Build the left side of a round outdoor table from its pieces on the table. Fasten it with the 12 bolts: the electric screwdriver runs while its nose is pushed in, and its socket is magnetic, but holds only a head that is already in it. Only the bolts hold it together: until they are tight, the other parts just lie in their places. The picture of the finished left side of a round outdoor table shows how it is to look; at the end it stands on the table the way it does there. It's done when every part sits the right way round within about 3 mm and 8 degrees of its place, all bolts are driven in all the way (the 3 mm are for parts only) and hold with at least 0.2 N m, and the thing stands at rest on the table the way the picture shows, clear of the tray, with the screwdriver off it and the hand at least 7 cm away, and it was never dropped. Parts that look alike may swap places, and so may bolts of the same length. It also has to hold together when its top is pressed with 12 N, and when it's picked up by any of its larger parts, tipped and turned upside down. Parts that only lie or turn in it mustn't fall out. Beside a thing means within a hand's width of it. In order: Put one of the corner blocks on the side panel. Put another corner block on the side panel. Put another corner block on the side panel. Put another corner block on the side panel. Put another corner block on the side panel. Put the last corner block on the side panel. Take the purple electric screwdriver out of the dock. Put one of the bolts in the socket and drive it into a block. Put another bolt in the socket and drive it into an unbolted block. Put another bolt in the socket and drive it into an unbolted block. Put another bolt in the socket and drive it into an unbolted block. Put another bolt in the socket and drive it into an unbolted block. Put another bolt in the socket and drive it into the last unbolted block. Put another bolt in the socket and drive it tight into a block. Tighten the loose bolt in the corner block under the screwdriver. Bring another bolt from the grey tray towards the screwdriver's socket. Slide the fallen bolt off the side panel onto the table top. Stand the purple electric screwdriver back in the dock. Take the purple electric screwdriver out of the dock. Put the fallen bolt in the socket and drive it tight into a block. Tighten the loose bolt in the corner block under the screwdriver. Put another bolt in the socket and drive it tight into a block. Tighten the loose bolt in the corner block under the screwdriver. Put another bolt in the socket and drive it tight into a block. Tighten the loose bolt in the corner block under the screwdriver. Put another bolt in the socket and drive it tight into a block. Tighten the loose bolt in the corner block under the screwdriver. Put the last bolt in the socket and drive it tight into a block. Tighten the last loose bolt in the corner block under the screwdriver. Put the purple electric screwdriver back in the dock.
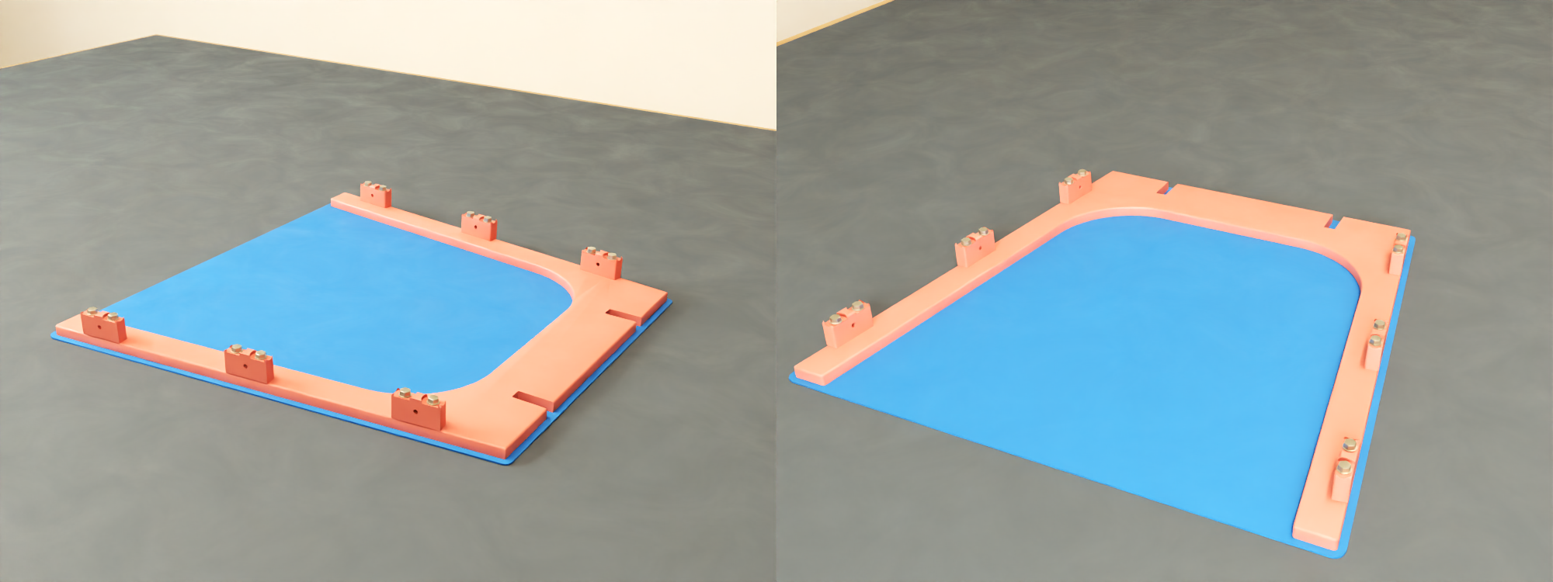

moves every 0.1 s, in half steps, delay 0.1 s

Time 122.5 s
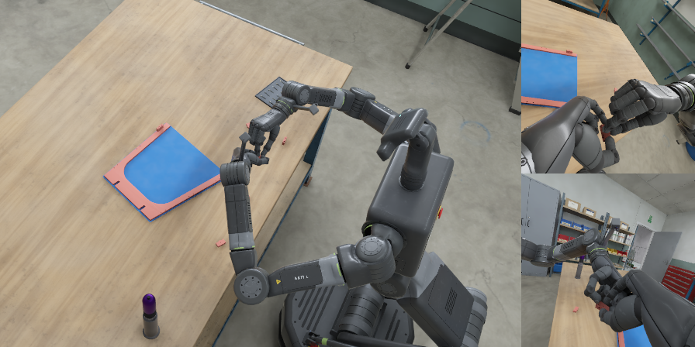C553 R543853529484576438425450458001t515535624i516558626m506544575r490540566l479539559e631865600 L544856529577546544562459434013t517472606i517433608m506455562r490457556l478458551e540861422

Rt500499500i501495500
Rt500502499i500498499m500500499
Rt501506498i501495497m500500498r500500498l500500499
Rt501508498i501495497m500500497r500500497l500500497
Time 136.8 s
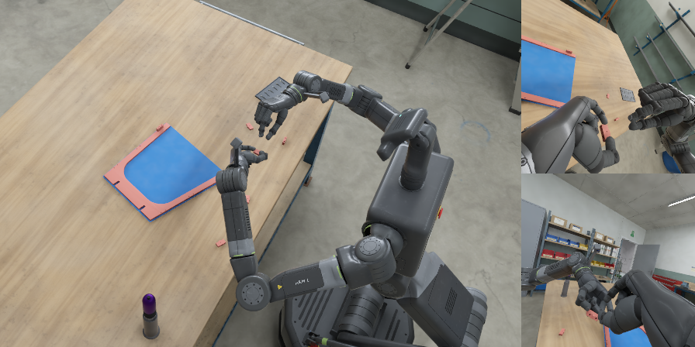C553 R545839536469566431427437472008t515530625i515563626m507544574r490540566l479539560e637865603 L542850529579529554561457434013t517473606i517433607m506455562r490457556l478458551e541864419

R503468500480516518500 L488452498529482464500
R503478500484512513500 L490462500524484471500
R503486500491506508500 L494470498518488478500
R501492498493504505500 L498478499513492484500
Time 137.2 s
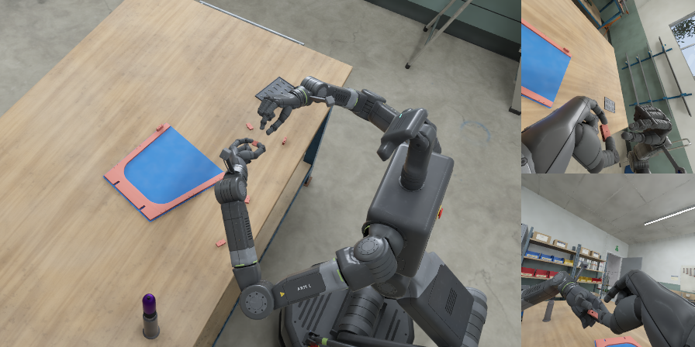C553 R545832536454550427434425490008t515531625i515563626m507544574r490540566l479539560e641869603 L540840529574499567559455433013t517473606i517433607m506455562r490457556l478458551e545870417

L500486500508496491500
R501496498 L500492500505498494500
L501494498503498497500
hold
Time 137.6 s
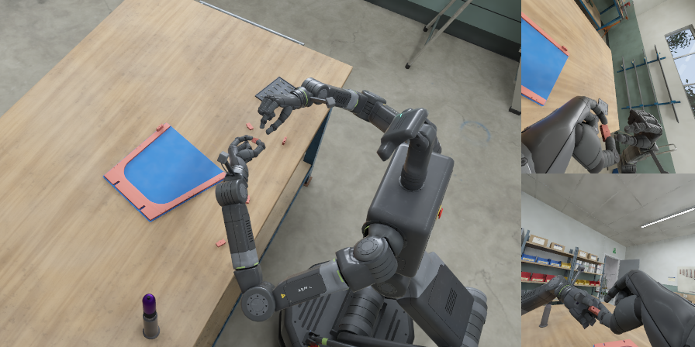C553 R545831536451547426436424494008t515530625i515563626m507544574r490540566l479539560e642870602 L539836529571488569558455433013t517473606i517433607m506455562r490457556l478458551e546872416

hold
hold
R501498498
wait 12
R501500496
R496506489499500502500
R490512481
